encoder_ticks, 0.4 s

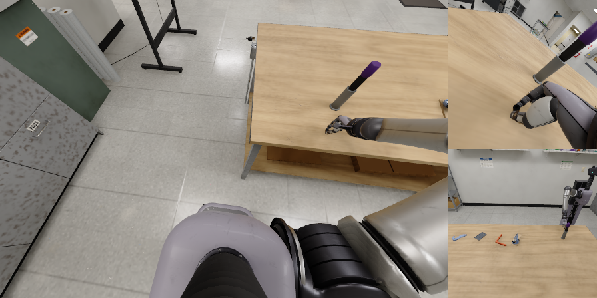R joints 138 45 -10 93 47 -3 -73, 522 -388 26, 5 19 -98, 96 -28 0, 2, tips 13 29 104, 13 49 106, 6 38 53, -8 36 47. Torso joints 676. Base. Head 8 64. Camera 112 6 567, 43 6 -90, 14 -99 0
3614,2563,1937,3111,2583,2009,1213,2,13,29,104,13,49,106,6,38,53,-8,36,47,676,0,0,2048,2138,2776

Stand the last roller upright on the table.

3572,2671,1952,3009,2584,1793,1246,0,15,38,101,15,39,103,5,38,53,-8,35,47,676,0,0,2048,2138,2776
